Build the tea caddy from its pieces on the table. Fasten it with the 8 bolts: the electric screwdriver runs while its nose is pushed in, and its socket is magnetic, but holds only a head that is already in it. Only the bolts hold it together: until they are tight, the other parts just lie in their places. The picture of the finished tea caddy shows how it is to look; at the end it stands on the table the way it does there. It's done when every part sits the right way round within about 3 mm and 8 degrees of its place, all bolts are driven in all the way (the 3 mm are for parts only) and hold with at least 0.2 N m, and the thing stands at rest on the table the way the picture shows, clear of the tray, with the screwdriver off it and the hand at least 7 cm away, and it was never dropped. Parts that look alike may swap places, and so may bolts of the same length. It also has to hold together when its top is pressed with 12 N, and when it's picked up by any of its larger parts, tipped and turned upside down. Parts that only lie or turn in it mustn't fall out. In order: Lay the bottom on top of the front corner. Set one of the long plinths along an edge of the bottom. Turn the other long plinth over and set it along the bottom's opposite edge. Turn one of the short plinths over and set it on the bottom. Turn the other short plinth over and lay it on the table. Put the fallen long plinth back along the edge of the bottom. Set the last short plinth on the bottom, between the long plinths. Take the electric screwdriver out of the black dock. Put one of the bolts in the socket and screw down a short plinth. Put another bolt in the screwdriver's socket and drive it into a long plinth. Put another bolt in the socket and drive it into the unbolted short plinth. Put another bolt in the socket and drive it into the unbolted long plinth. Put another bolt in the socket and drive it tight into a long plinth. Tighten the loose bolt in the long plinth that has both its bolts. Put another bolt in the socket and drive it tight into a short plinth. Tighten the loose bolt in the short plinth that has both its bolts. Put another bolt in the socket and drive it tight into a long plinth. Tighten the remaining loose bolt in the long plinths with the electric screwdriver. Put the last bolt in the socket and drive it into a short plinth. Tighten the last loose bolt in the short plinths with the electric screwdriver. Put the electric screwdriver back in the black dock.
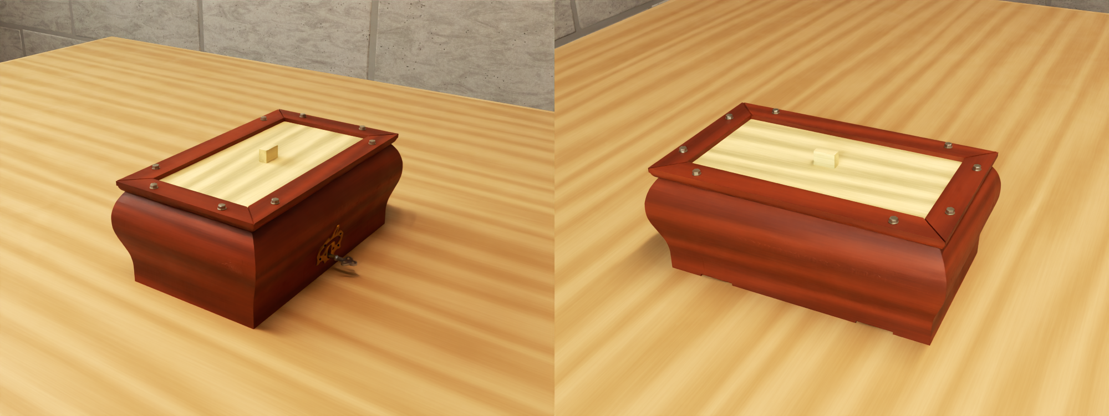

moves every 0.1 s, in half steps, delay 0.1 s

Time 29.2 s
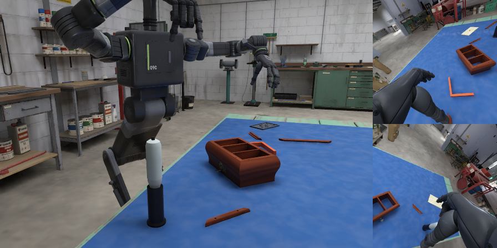C514 R497492446501600497565497424072t515488623i515605624m506543574r490540567l479539560e414483466 L583532565480597488450500587096t515512623i521394624m504394625r487393622l472396602e567495669

R505538513532508477500e466522500
R503548520546512469500e453530501
R502552527559518464500e443538503
R500550532572526459500e433542509 Le500502500
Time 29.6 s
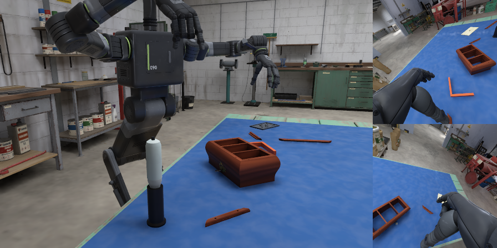C514 R499501451519596521560506420072t515488623i515605624m506543574r490540567l479539560e405489466 L583532565480597488450500587096t515512623i521394624m504394625r487393622l472396602e567495669

R497540531583534455500e424544514
R490522525595544451500e414538522
R481516512606552453500
R471502492613560454500e408530535
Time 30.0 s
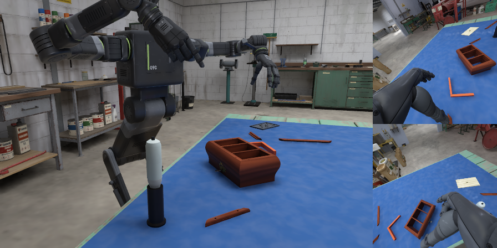C514 R500507459555558559545539420072t515488623i515605624m506543574r490540567l479539560e389498470 L583532565480597489450500587096t515512623i521394624m504394625r487393622l472396602e567495669

R461492470615566458500
R450494447615570460500
R439496429612570462500
R427508415605570466500
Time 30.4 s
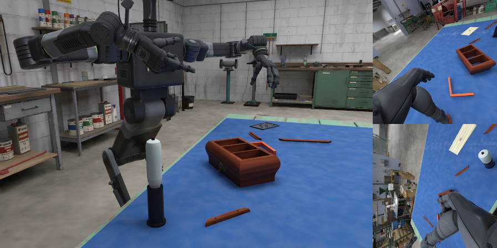C514 R494502452590490543532582452072t515488623i515605624m506543574r490540567l479539560e372501479 L583532565480597488450500587096t515512623i521394624m504394625r487393622l472396602e567496669

R420516413596566470500
R418524420584560474500
R422528429571554477500
R432528445553544482500
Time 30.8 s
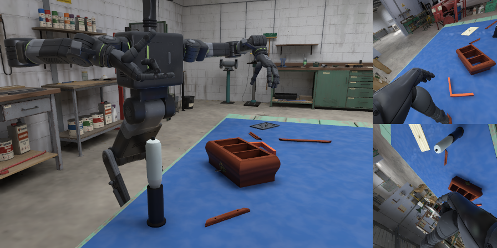C514 R478503432591461483538592495072t515488623i515605624m506543574r490540567l479539560e361498487 L582532565481597488450500587096t515512623i521394624m504394625r487393622l472396602e567496669

R448522460538532488500
R470514477523520493500
R488506490
R497502499502502499500
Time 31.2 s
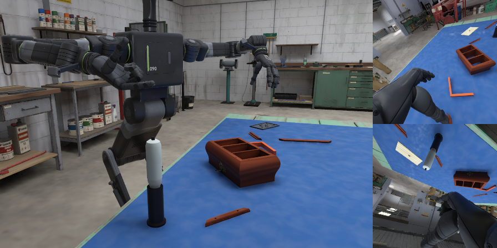C514 R469507424581462456546588508072t515488623i515605624m506543574r490540567l479539560e358497491 L582532565481597488450500587096t515512623i521394624m504394625r487393622l472396602e567496669

hold
R502498499
hold
hold
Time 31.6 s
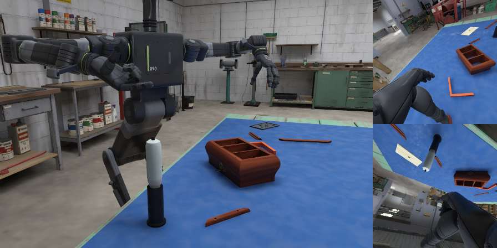C514 R469507423581462456546588508072t515488623i515605624m506543574r490540567l479539560e358497491 L582532565481597488450500587096t515512623i521394624m504394625r487393622l472396602e567496669

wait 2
R500496494503504497500
R497488480513510489500
R492478458524520478500
R485470437535532467500
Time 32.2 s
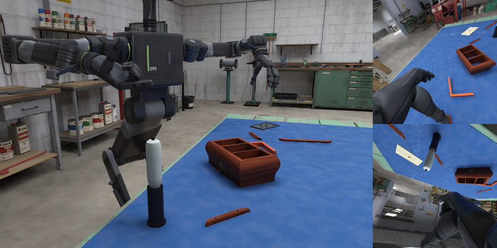C514 R467505419575460447554584512072t515488623i515605624m506543574r490540567l479539560e358497490 L582532565481597488450500587096t515512623i521394624m504394625r487393622l472396602e567496669

R474466420547542456500
R462468407558548446500
R451478401567554436500
R442492400577560428500
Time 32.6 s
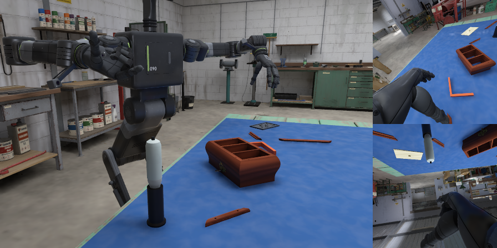C514 R458499399537467413584552516072t515488623i515605624m506543574r490540567l479539560e362499486 L582532565481597488450500587096t515512623i521394624m504394625r487393622l472396602e567496669

R437512408585562420500
R436532424589564414500
R442550445593564413500
R453566467595566412500
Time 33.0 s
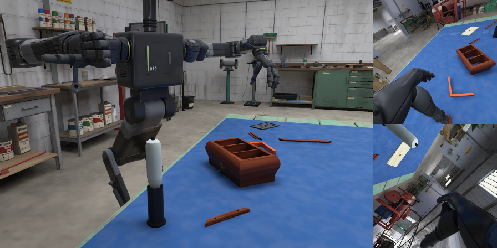C514 R442508381489521403599492487072t515488623i515605624m506543574r490540567l479539560e367501482 L582532565481597488450500587096t515512623i521394624m504394625r487393622l472396602e567496669

R466572489591566418500
R473572508587564426500
R481564524583560436500
R491554538576554447500
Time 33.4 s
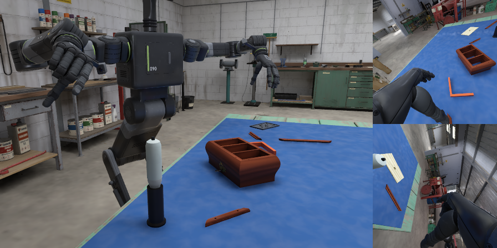C514 R435526384481581444569470434072t515488623i515605624m506543574r490540567l479539560e373503478 L582532565481597489450500587096t515512623i521394624m504394625r487393622l472396602e567496669

R500544545569548456500
R506530543557538465500
R508520538546530474500
R510512531532520483500
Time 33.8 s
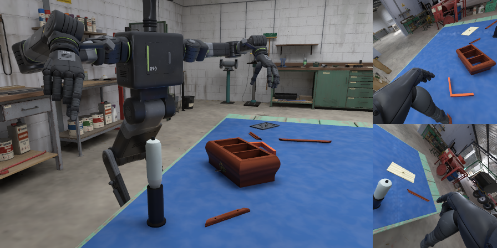C514 R436535395496599487540490409072t515488623i515605624m506543574r490540567l479539560e377503476 L582532565481597489450500587096t515512623i521394624m504394625r487393622l472396602e567496669

R507506519518512491500
R503500507507504497500
hold
hold
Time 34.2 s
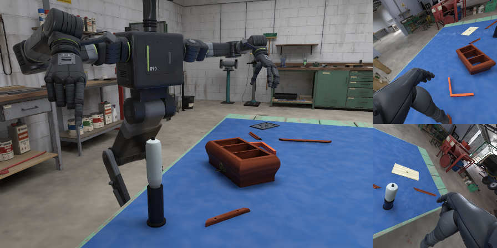C514 R437536398499600496535496406072t515488623i515605624m506543574r490540567l479539560e378504475 L582532565481597489450500587096t515512623i521394624m504394625r487393622l472396602e567496669

R500498500500500500500
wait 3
Rt500502501i500494502
Rt500507502i500487502
Rt500512501i500484501
Rt500513501i500489500
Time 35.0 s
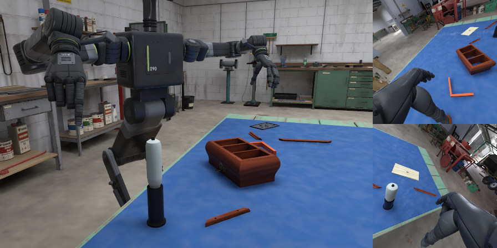C514 R437536398499600496535496406059t515494625i515592626m506543574r490540567l479539560e378504475 L582532565481597489450500587096t515512623i521394624m504394625r487393622l472396602e567496669

Ri500491500
Ri500488500
Rt500504499i500489500
Rt500508499i500489499
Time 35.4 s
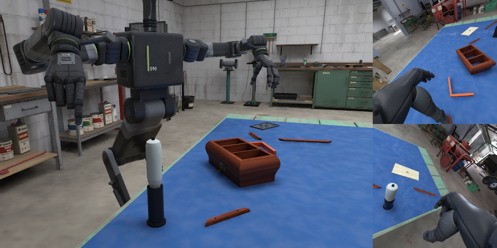C514 R437536398499600496535496406042t515504625i515578626m506543574r490540567l479539560e378504475 L582532565481597489450500587096t515512623i521394624m504394625r487393622l472396602e567496669

Rt500509500i500488500
Rt500510500i500495500
Rt500511500i500495500
Rt500510500i500496500
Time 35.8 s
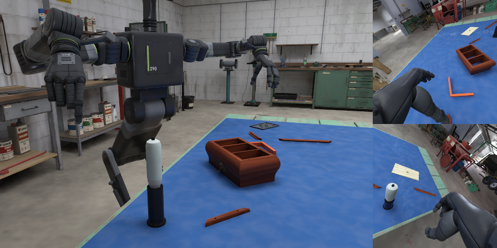C514 R437536398499600496535496406025t515516625i515570626m506543574r490540567l479539560e378504475 L582532565481597489450500587096t515512623i521394624m504394625r487393622l472396602e567496669

Rt500511500
Rt500505499i500492499r500500499
Rt501516496i502482495m500500497r500500497l500501498
Rt500502500i500501500m500501500r500500499l500501500
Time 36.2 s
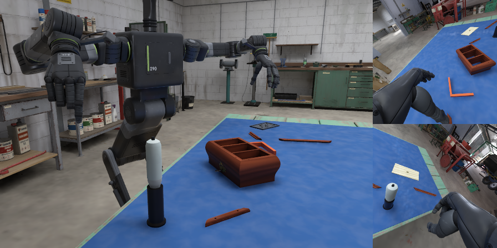C514 R437536398499600496535496406008t515528624i516559624m506543573r490540566l479539559e378504475 L582532565481597489450500587096t515512623i521394624m504394625r487393622l472396602e567496669

Rr500500501
Rm500500502l500500501
hold
hold
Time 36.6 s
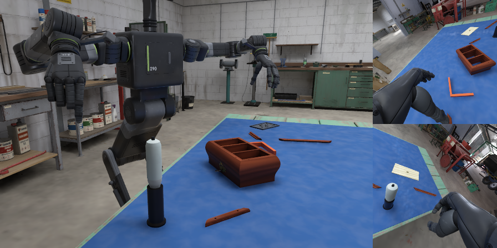C514 R437536398499600496535496406012t515527625i516566625m506544575r490540566l478539560e378504475 L582532565481597489450500587096t515512623i521394624m504394625r487393622l472396602e567496669

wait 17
B502495505
B506485515
B511475525
B516465535
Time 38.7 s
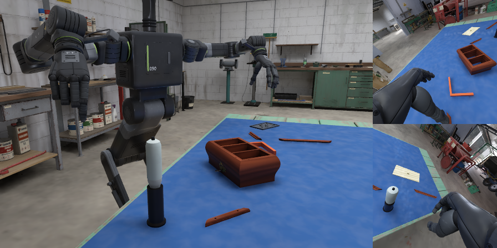C514 R443535393499600495539495408012t515527625i516566625m506544575r490540566l478539560e379504467 L581532566481597487447501585096t515512623i521394624m504394625r487393622l472396602e561496668

B520457543
B523450550
B526444555
B527441559
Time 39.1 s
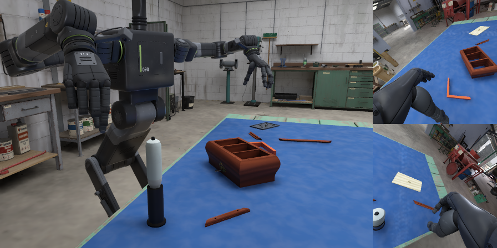C514 R461536371500600495552496414012t515527625i516566625m506544575r490540566l478539560e389504435 L573532561483597485435501576096t515512623i521394624m504394625r487393622l472396602e539496661

R501500497 B528440561
B529441561
B528443558
B526446555
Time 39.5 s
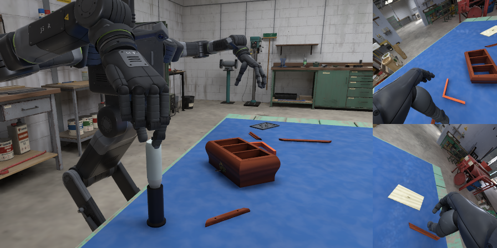C514 R489536348501600496566496425012t515527625i516566625m506544575r490540566l478539560e406504399 L565531556486597482423500563096t515512623i521394624m504394625r487393622l472396602e513495649

B523450550
B519458542
B515466534
B510476524
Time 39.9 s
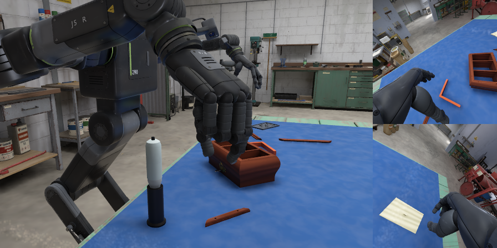C514 R512537335501600496575497434012t515527625i516566625m506544575r490540566l478539560e423504375 L560531551488597481415500553096t515512623i521394624m504394625r487393622l472396602e496495636

B506486514
hold
hold
hold
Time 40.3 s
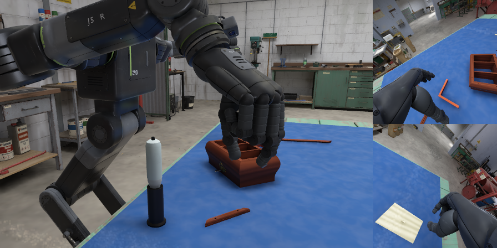C514 R517536334501600496577496436012t515527625i516566625m506544575r490540566l478539560e427504371 L559532551489597480414500550096t515512623i521394624m504394625r487393622l472396602e493495634

hold
hold
hold
hold
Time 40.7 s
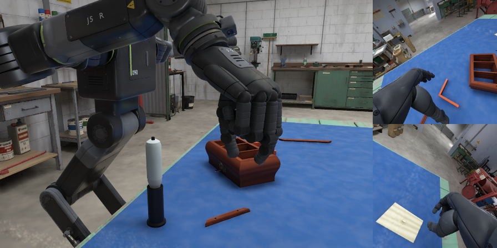C514 R517536334502600496577496436012t515527625i516566625m506544575r490540566l478539560e426504371 L559532551489597480414500550096t515512623i521394624m504394625r487393622l472396602e494496634

hold
hold
hold
hold
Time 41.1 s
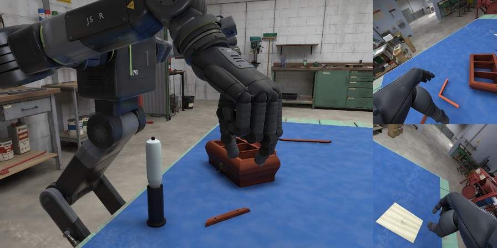C514 R517536334502600496577496436012t515527625i516566625m506544575r490540566l478539560e426504371 L559532551489597480414500550096t515512623i521394624m504394625r487393622l472396602e494496634

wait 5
R500502500
R498510501
R496526501
R494546502
R490568502
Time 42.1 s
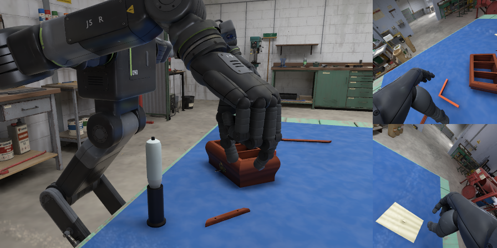C514 R516540334502600496577496436012t515527625i516566625m506544575r490540566l478539560e425505371 L559532551489597480414500550096t515512623i521394624m504394625r487393622l472396602e494496634

R487588501500502500500
R487604501
R487610501
R489604500500502500500
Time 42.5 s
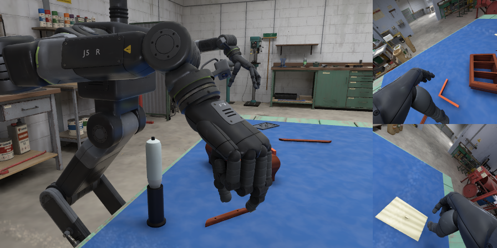C514 R514558334501600496577496436012t515527625i516566625m506544575r490540566l478539560e422508372 L559532551489597480414500550096t515512623i521394624m504394625r487393622l472396602e494496634

R493590498
R495574498
R497554499
R498534501
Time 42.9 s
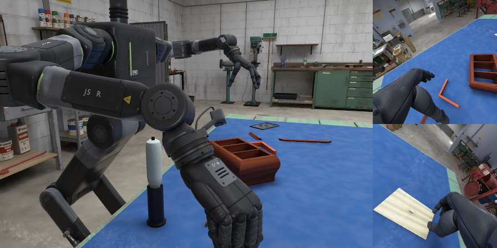C514 R512576334501600496576497435012t515527625i516566625m506544575r490540566l478539560e422513372 L559532551489597480414500550096t515512623i521394624m504394625r487393622l472396602e494496634

R498514501
hold
hold
hold
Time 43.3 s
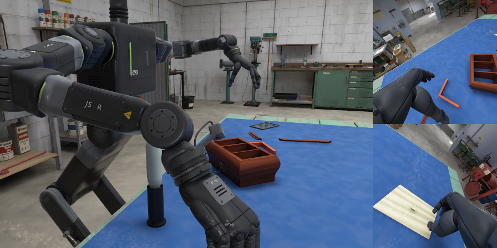C514 R512579334501600496576496435012t515527625i516566625m506544575r490540566l478539560e422513372 L559532551489597480414500550096t515512623i521394624m504394625r487393622l472396602e494496634

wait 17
R507504502
R514512503
R528524506
R540536508499500498500e541520506
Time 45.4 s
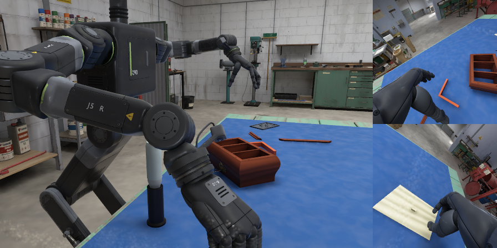C514 R514581334501600496576496435012t515527625i516566625m506544575r490540566l478539560e425516373 L559532551489597480414500550096t515512623i521394624m504394625r487393622l472396602e494496634

R547548510
R548556507
R540558508
R526548507
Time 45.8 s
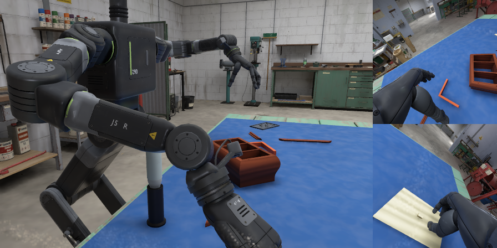C514 R523591336502600496576496435012t515527625i516566625m506544575r490540566l478539560e436522375 L559532551489597480414500550096t515512623i521394624m504394625r487393622l472396602e494495634

R513532506
R503518503
R500508500
hold
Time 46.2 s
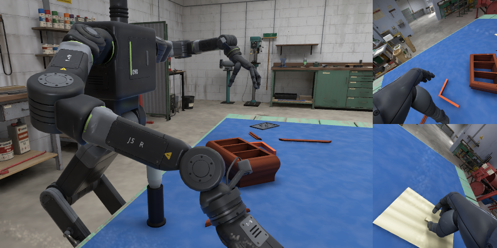C514 R526598336502600496576496435012t515527625i516566625m506544575r490540566l478539560e438525377 L559532551489597480414500550096t515512623i521394624m504394625r487393622l472396602e494495634

hold
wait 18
R498500501
hold
R498504501
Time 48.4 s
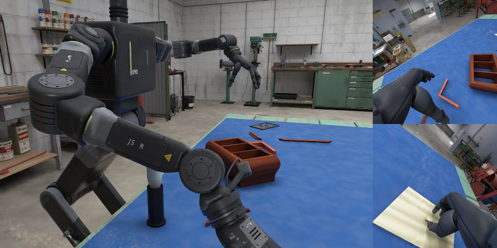C514 R526598336502600496576496435012t515527625i516566625m506544575r490540566l478539560e438525377 L559532551489597480414500550096t515512623i521394624m504394625r487393622l472396602e494495634

R497506503
R497510503
R497508503
R497508503
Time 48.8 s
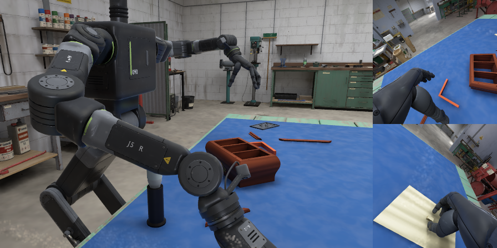C514 R525600337502600496576496435012t515527625i516566625m506544575r490540566l478539560e438525377 L559532551489597480414500550096t515512623i521394624m504394625r487393622l472396602e494495634

R499510503
R500498500
R498498501
hold
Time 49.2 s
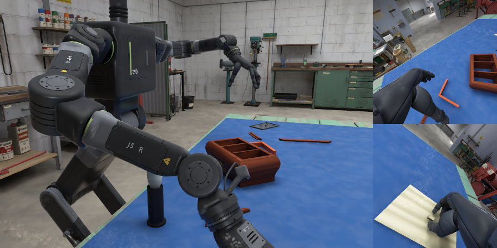C514 R525600337502600496576496435012t515527624i516566625m506544575r490540566l478539560e438526377 L559532551489597480414500550096t515512623i521394624m504394625r487393622l472396602e494495634

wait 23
R500498500
Rt500502500i500499500
R502496499t500506500i500495500
Rt500506500
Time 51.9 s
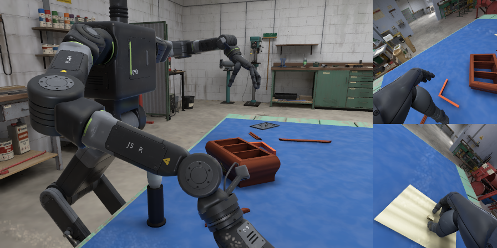C514 R525600337502600496576496435010t515529625i516564626m506543575r490540566l478539560e438525377 L559532551489597480414500550096t515512623i521394624m504394625r487393622l472396602e494495634

Rt500505500i500495500
Rt500500499i500495500
Rt500499500i500495500
Ri501495500
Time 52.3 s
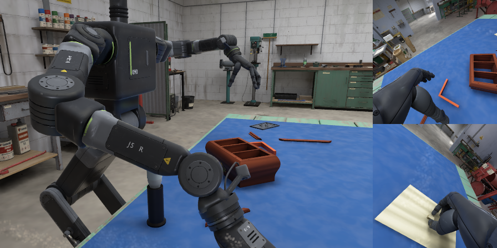C514 R525600337502600496576496435004t515532624i516558626m506543574r490540566l478539560e438525377 L559532551489597480414500550096t515512623i521394624m504394625r487393622l472396602e494495634

Ri501494500
Ri501495500
Rt500505499i500496499m500500499r500500499
Rt501510498i501493497m500500497r500500497l501500498
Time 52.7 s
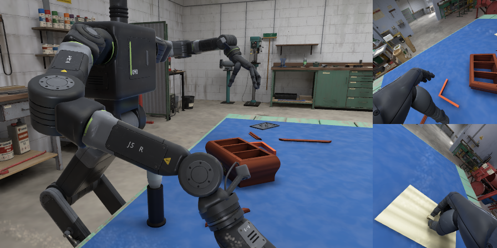C514 R525600337502600496576496435001t515532625i517553626m506543574r490540566l478539560e438525377 L559532551489597480414500550096t515512623i521394624m504394625r487393622l472396602e494495634

hold
Rt500508498m500500497r500500497l501500497
Ri501493497m500500497r500500497
Ri501493498m500500497r500500497l500500498
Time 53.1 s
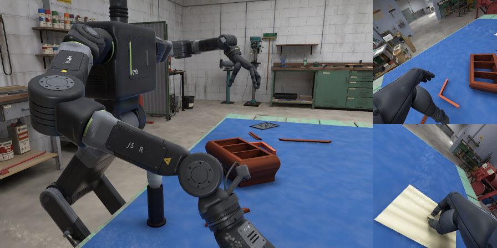C514 R525600337502600496576496435000t515534624i516553625m506544570r490540562l479540556e438525377 L559532551489597480414500550096t515512623i521394624m504394625r487393622l472396602e494495634

Rm500500497r500500497l500500498
Rt501506499m500500497r500501498l500500498
Rl500501498
Rm500501498r500501499
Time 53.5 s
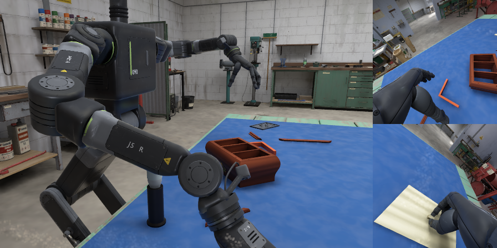C514 R525600337502600496576496435000t515534625i516553626m506544567r490540559l479540554e438525377 L559532551489597480414500550096t515512623i521394624m504394625r487393622l472396602e494495634

Rt501506498r499501499l500501499
hold
Rr500501499
Rr500501499
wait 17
R498496501
R498492501
R500482500
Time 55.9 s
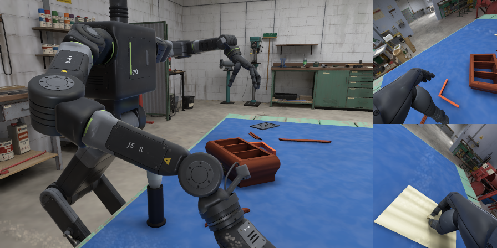C514 R525600337502600496576496435000t515534624i516553626m506545566r490542558l478541553e438525377 L559532551489597480414500550096t515512623i521394624m504394625r487393622l472396602e494495634

R500472500
R500460500
R499454503
R501458502
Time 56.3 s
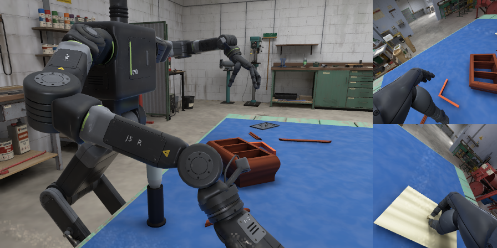C514 R525594337502600496576495435000t515534624i516553626m506545566r490542558l478541553e436522376 L559532551489597480414500550096t515512623i521394624m504394625r487393622l472396602e494495634

R500468500
R503480501502498499500
hold
hold
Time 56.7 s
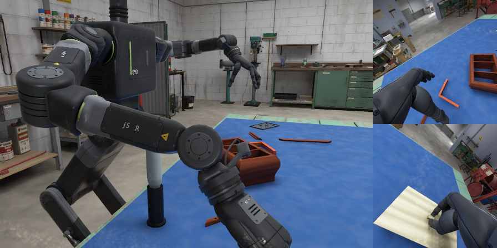C514 R525588337502600496576496436000t515534624i516553626m506545566r490542558l478541553e435521375 L559532551489597480414500550096t515512623i521394624m504394625r487393622l472396602e494495634

hold
hold
hold
hold
